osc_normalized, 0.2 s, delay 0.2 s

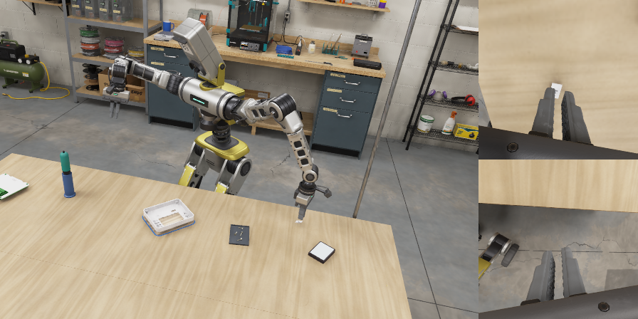R 379 -278 264, 20 0 -98, 71 -69 15, 11. L 88 610 44, 0 1 -100, 97 23 0, 11. Base. Camera 1320 1203 1036, -69 -53 -49, -65 75 9

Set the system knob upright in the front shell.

[0.000, 0.000, 0.000, 0.000, 0.000, 0.000, 0.81, -0.001, -0.030, -0.046, 0.224, 0.062, 0.024, 0.81, 0.000, 0.000, 0.000]
